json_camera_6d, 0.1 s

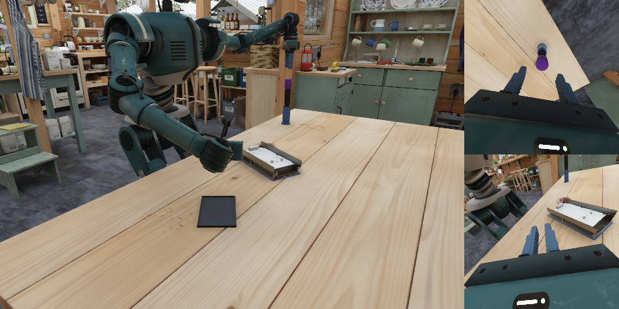R -21 -25 900, 7 -14 99, 100 3 -6, 14. L 279 -438 1520, 1 93 36, -7 -35 93, 60. Base. Camera 436, 0 -93 -36
{"right": {"position": [-0.021, -0.025, 0.900], "rotation": [0.020, -0.990, -0.138, 0.997, 0.029, -0.065], "gripper": 0.014}, "left": {"position": [0.279, -0.438, 1.520], "rotation": [-0.998, 0.030, -0.063, -0.070, -0.354, 0.933], "gripper": 0.060}, "base": [0.000, 0.000, 0.000]}

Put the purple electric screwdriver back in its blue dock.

{"right": {"position": [-0.021, -0.024, 0.900], "rotation": [0.019, -0.990, -0.138, 0.998, 0.028, -0.065], "gripper": 0.014}, "left": {"position": [0.279, -0.440, 1.519], "rotation": [-0.998, 0.029, -0.062, -0.068, -0.355, 0.932], "gripper": 0.060}, "base": [0.000, 0.000, 0.000]}
